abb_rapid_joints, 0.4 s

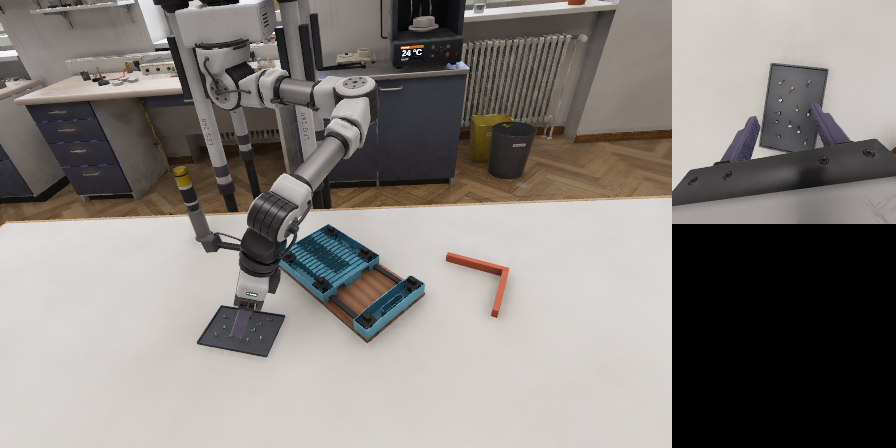R joints -69 89 101 96 71 62 60, 754 95 58, 11 -43 -90, -99 -17 -4, 70. Torso joints 624. Base. Camera 1190 343 573, -81 -9 -58, -6 99 -8
MoveAbsJ [-69.0,88.8,101.3,96.5,71.1,62.4,60.4], vmax, fine, tool0;
g_MoveTo 69.8;
Set_torso [624.2];
Set_base [0.0,0.0,0.0];

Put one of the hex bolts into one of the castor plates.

MoveAbsJ [-71.4,83.6,100.7,93.7,67.4,60.9,61.9], vmax, fine, tool0;
g_MoveTo 14.6;
